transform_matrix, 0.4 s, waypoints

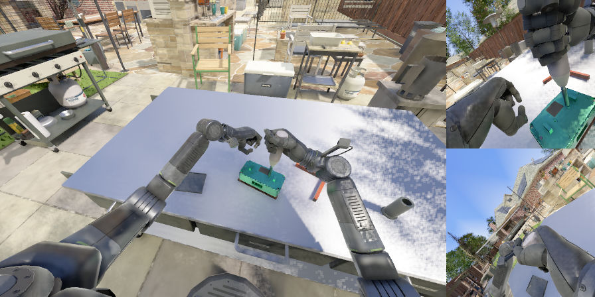R 495 2 256, -36 93 9, 93 34 15, 0, tips 37 66 101, 19 34 73, 5 33 73, -9 28 70, -21 27 69. L 587 19 119, 7 -40 -91, -73 61 -32, 0, tips 18 -36 107, 19 -59 108, 6 -44 74, -10 -40 66, -21 -39 60. Base. Head 14 41. Camera 106 20 597, 68 18 -71, 24 -97 -2
right matrix: -0.107 0.928 -0.356 0.495 -0.139 0.340 0.930 0.002 0.985 0.149 0.092 0.256; gripper: 0.000; thumb: 0.037 0.066 0.101; index: 0.019 0.034 0.073; middle: 0.005 0.033 0.073; ring: -0.009 0.028 0.070; little: -0.021 0.027 0.069
left matrix: -0.684 -0.726 0.070 0.587 -0.685 0.607 -0.403 0.019 0.250 -0.324 -0.912 0.119; gripper: 0.000; thumb: 0.018 -0.036 0.107; index: 0.019 -0.059 0.108; middle: 0.006 -0.044 0.074; ring: -0.010 -0.040 0.066; little: -0.021 -0.039 0.060
base: 0.000 0.000 0.000
head: 0.243 0.723

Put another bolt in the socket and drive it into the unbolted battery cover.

right matrix: -0.105 0.929 -0.355 0.495 -0.147 0.338 0.929 0.002 0.984 0.150 0.101 0.249; thumb: 0.034 0.073 0.097; index: 0.021 0.045 0.054; middle: 0.005 0.043 0.056; ring: -0.010 0.042 0.050; little: -0.022 0.039 0.048
head: 0.240 0.724
